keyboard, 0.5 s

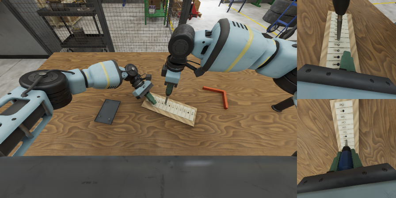R 97 349 304, 0 100 1, -29 1 -96, 28. L 31 473 310, 63 64 -45, -59 0 -81, 0. Base. Head 0 55. Camera 1264, 0 82 57, 100 0 0

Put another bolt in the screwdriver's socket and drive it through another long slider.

R> d1 f5 w1 x28
